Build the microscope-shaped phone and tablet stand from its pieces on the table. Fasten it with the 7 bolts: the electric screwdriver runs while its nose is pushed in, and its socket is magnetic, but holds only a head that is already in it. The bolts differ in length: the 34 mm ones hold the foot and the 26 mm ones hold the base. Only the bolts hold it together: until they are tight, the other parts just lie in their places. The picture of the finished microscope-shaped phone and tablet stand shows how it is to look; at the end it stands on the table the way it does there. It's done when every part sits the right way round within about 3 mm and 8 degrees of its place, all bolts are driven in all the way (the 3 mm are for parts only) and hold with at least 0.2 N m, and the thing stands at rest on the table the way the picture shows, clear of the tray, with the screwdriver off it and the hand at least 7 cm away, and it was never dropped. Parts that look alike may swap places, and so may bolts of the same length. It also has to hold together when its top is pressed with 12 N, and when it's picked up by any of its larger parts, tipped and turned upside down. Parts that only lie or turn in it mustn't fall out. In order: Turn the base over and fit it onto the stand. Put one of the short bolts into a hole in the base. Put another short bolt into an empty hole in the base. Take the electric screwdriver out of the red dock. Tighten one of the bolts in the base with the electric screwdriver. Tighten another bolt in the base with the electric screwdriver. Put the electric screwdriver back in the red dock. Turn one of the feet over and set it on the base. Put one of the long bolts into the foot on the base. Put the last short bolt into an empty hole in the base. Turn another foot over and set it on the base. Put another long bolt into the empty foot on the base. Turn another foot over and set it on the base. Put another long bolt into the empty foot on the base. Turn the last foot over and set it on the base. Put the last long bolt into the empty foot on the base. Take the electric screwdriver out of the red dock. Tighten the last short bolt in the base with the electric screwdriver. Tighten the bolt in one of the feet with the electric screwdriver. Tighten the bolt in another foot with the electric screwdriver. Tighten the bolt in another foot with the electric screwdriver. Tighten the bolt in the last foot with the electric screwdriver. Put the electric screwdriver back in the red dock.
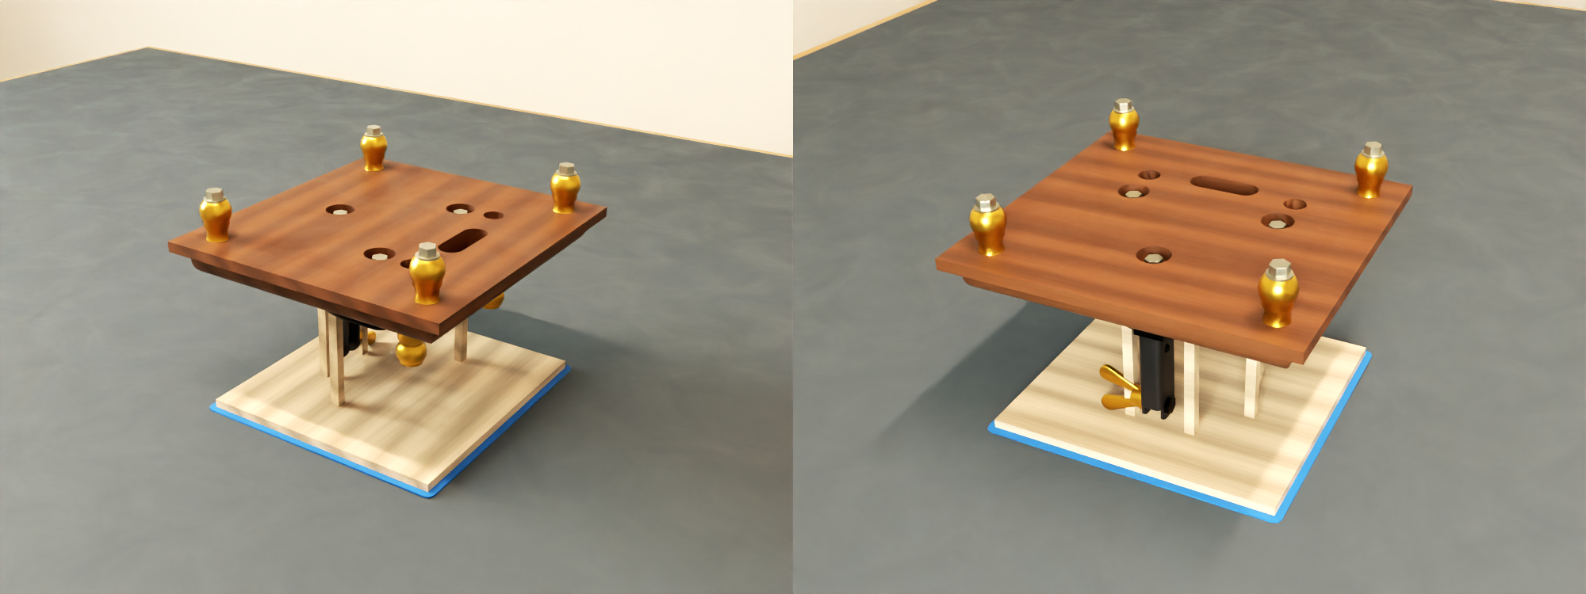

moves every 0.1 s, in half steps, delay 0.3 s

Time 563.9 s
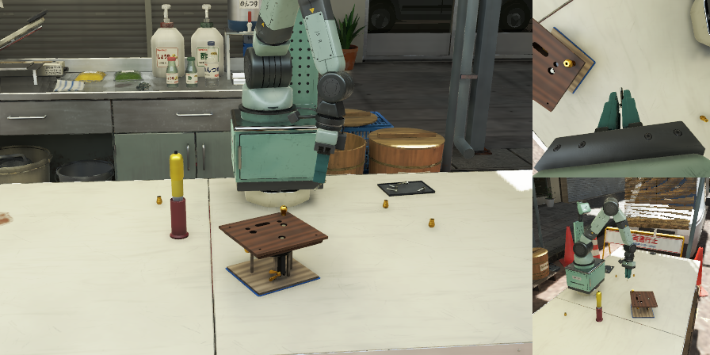C519 R535638632488599496512506599011e519507662

R455498445503502483500
R463500459502502488500
R476500473500502491500
R485500485
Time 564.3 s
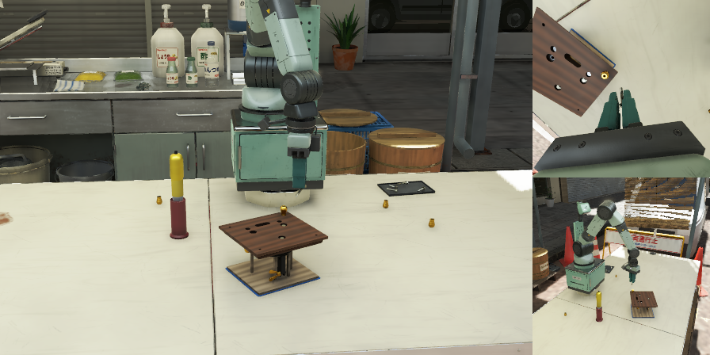C519 R522636617501600498514502599011e499509657

R495500493499500497500
hold
R500500500
hold
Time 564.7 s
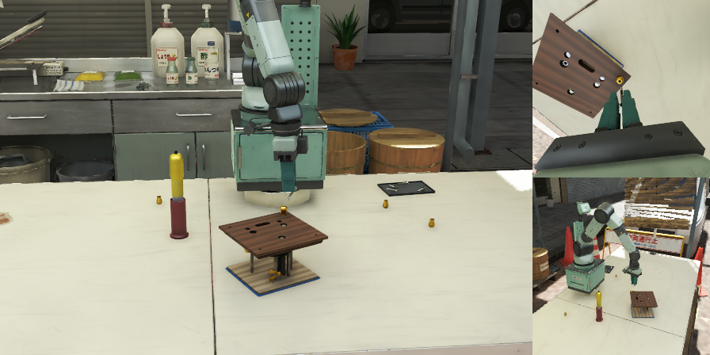C519 R518636611507600498515501599011e489512655

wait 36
R498502499
R497504501
R496504500
R493506501
R493508501
R493510501
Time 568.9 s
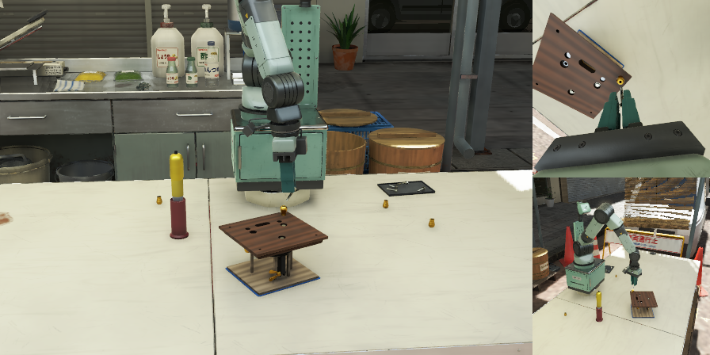C519 R518636611507600498515501599011e489512654

R496510500
R498508499
R500506500
R500504500
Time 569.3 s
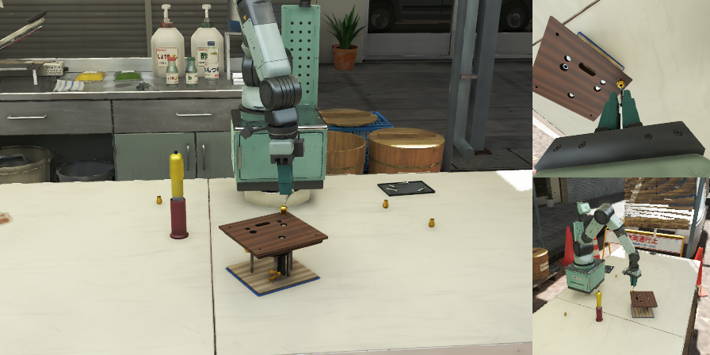C519 R516638611507600498515501599011e488513654

R500504500
hold
R498504499
R500504500
